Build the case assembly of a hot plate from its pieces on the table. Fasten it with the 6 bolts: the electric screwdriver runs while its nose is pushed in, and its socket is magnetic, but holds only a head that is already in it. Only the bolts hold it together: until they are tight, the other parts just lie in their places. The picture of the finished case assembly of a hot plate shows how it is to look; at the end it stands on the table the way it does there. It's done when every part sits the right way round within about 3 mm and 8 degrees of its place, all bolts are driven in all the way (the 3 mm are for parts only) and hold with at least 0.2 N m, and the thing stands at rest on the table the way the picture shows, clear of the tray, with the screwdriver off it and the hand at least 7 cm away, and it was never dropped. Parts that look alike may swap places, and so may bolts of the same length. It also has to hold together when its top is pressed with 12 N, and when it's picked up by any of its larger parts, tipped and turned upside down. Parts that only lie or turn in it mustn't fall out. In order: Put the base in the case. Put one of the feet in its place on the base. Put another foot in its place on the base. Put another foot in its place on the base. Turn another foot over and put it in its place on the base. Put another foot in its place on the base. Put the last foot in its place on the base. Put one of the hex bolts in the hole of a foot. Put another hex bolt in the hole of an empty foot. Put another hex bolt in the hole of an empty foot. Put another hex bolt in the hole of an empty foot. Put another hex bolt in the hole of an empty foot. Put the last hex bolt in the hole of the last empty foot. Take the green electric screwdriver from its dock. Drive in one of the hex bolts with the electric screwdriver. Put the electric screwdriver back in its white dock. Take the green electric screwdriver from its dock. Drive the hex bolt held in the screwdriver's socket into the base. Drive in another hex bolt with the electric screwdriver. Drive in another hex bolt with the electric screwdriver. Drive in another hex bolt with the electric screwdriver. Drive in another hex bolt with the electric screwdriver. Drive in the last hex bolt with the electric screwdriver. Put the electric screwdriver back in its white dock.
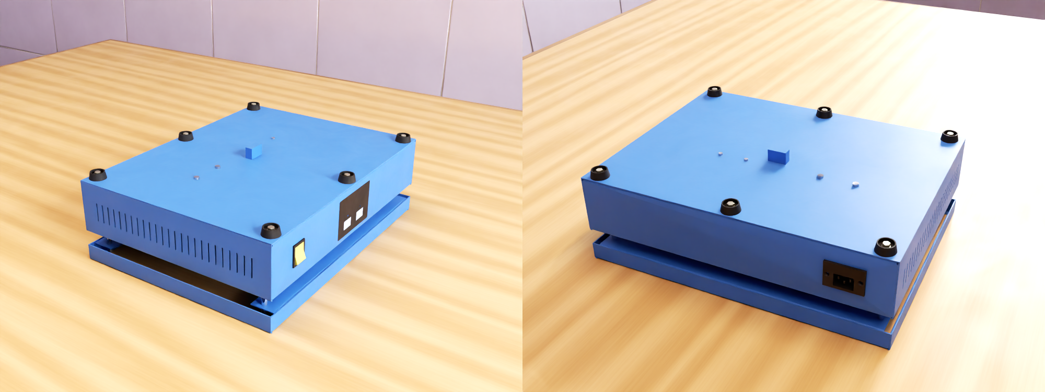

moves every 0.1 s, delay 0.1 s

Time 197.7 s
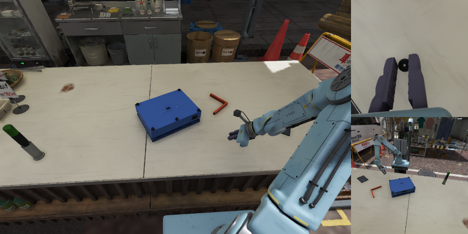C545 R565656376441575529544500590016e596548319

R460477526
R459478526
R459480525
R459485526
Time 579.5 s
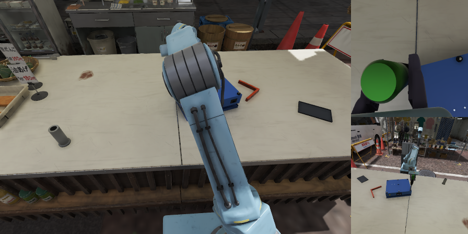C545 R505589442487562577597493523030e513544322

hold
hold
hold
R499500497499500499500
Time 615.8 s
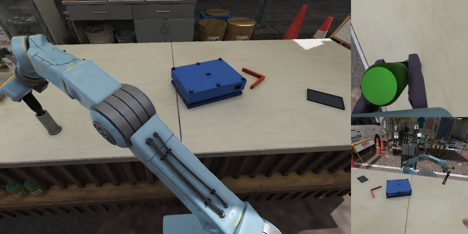C545 R381586362433573515520499598030e481557306

R501500500
R501502500e501505500
R500505500
R500508500e500510500
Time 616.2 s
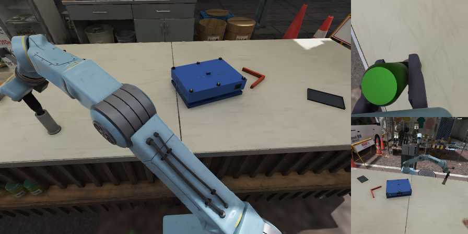C545 R381586362433573515520499598030e481557306

R500508500e500510500
R500508500e500511500
R501506500
R501506500e500506500
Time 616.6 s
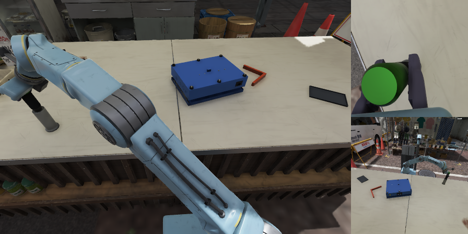C545 R381585362433573515521499598030e481556306

R500507500
R500500500500500500500
hold
hold
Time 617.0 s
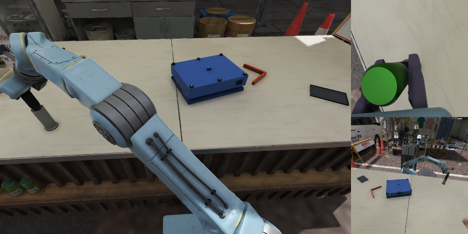C545 R381584362433572515521499598030e481556306

hold
hold
hold
hold
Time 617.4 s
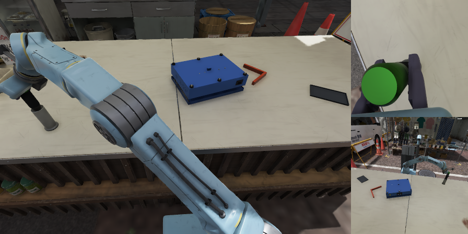C545 R381584362433572515521499598030e481556306

hold
R500501500500500500518
hold
hold
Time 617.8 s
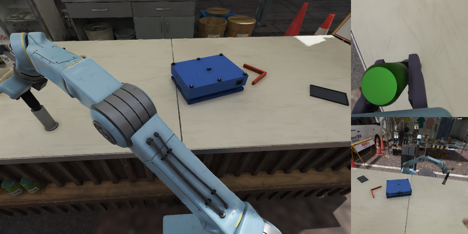C545 R381584362433572515521499598043e481556306

hold
hold
hold
R500500501
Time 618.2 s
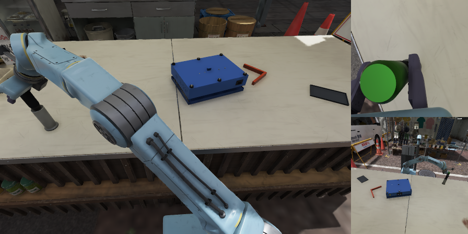C545 R381584362433572515521499598048e481556306

R500499502
R503498503
R506494503
R511488502
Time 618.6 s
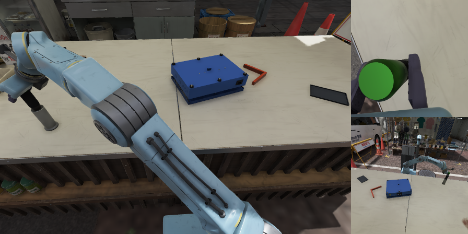C545 R382583363433572515521499598048e482556307

R515481500
R517474498e513481496
R516469498
R513471498
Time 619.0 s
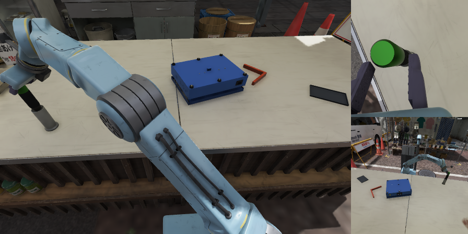C545 R389573363432572515520499598048e487550305

R509478499
R504487499
hold
hold
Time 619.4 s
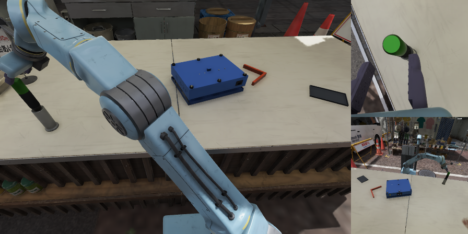C545 R391566362433572515521499598048e488548305

R500500500
hold
hold
hold
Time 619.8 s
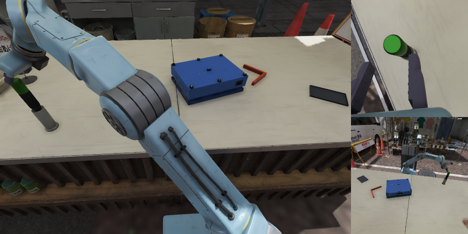C545 R391566362433572515521499598048e488548305

hold
hold
hold
hold
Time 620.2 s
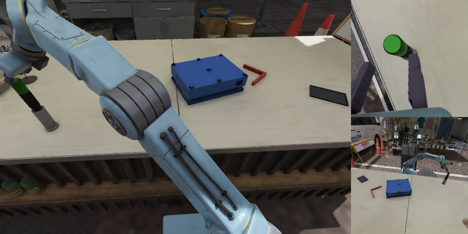C545 R391566362433572515521499598048e488548305

hold
hold
hold
hold
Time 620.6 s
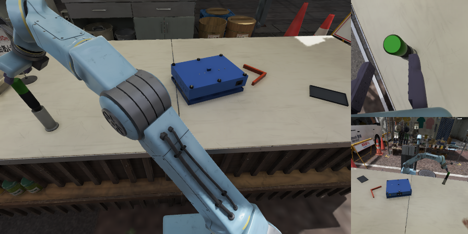C545 R391566362433572515521499598048e488548305

hold
hold
hold
hold
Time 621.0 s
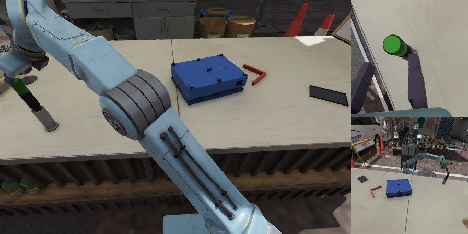C545 R391566362433572515521499598048e488548305

hold
hold
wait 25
R500497500e500497500
R500492500e500491500
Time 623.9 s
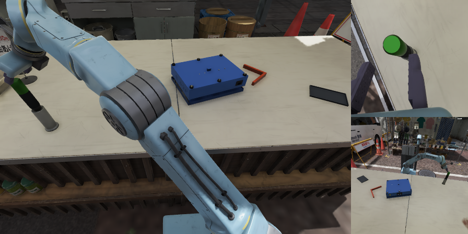C545 R391566362433572515521499598048e488548305

R500486500e500485500
R500481500e500480500
R500476500e500475500
R500472500e500471500
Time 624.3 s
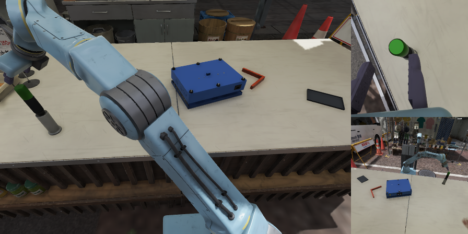C545 R391566362433572515521499598048e488548305

R500468500e500466500
R500466500e500461500
R499465501e499457500
R498464501e498452500
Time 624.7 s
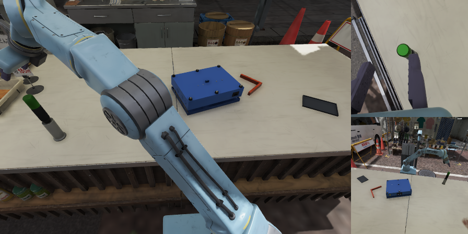C545 R392562362432571516521498598048e489548305

R498467501e498448499
R498468502e498445499
R497471502e497445500
R496476503e497447500
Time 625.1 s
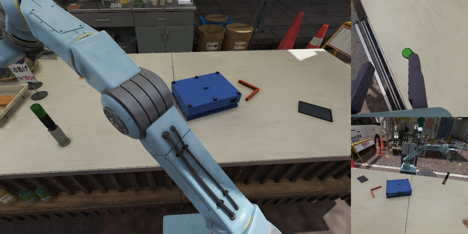C545 R392558361431570517522498598048e489548305

R496481502e497450500
R497487503e497456500
R497493502e497465500
Re497475499
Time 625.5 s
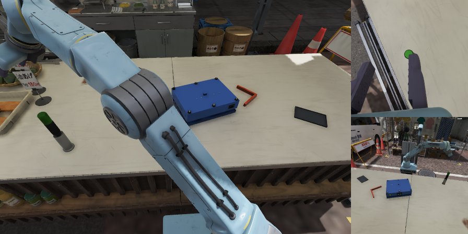C545 R391562362432571516521499598048e488548305

Re498485499
hold
R501500501
hold
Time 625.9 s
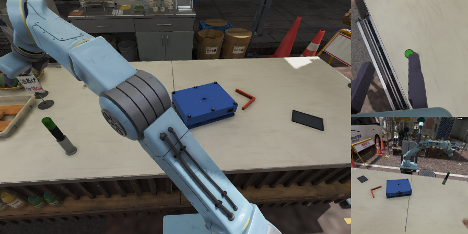C545 R391567362433572515521499598048e488548305

hold
hold
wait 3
R500500500500500500460
R505501501500500500460
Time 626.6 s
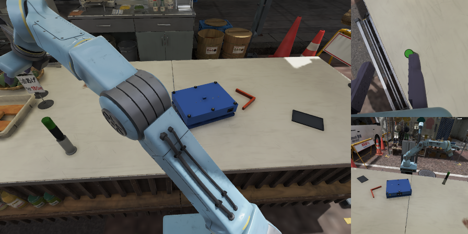C545 R391567362433572515521499598044e488548305

R512503503500500500460
R524506507500499500470
R535510511500499500500
R544512513500499501500
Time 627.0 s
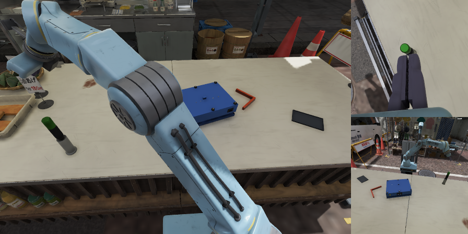C545 R401569365432572514520499598000e497541304

R547513512500499501500
R548515513
R547515514500499500500
R547514515500498501500
